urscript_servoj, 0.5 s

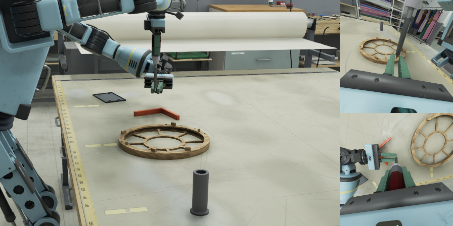R joints 120 2 -96 75 -79 88 -103, 496 49 277, 0 0 -100, -8 -100 0, 32. L joints 76 25 -76 54 -30 79 -108, 498 58 123, -35 -92 -14, -93 36 0, 12. Torso joints 458. Base. Camera 29 -1913 620, 25 93 -28, 97 -25 2
servoj([2.0995, 0.0363, -1.6722, 1.3116, -1.3740, 1.5286, -1.7943]) # right
rq_move(181) # right
servoj([1.3220, 0.4352, -1.3247, 0.9396, -0.5173, 1.3834, -1.8825]) # left
rq_move(228) # left
set_torso([0.458])
set_base([0.000, 0.000, 0.0000])

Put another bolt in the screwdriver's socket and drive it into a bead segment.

servoj([2.1226, 0.1132, -1.6585, 1.4191, -1.3628, 1.5405, -1.7625]) # right
rq_move(255) # right
servoj([1.3589, 0.4936, -1.3565, 0.9549, -0.5423, 1.4148, -1.7801]) # left
rq_move(221) # left
